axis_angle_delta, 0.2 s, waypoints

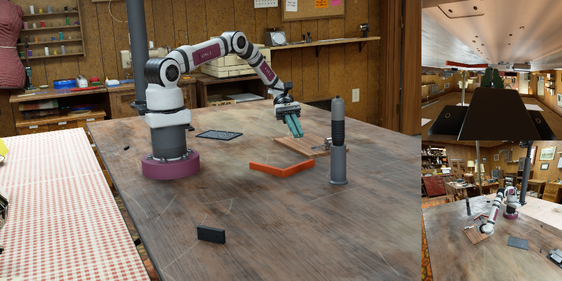R 424 13 50, -14 -87 -47, 98 -19 5, 6. Camera -315 -1402 450, 29 92 -25, 95 -32 -7

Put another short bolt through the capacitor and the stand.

position: 1.5 -3.0 -0.7; rotation: -0.69 0.40 0.60 7.5; gripper: 0.4
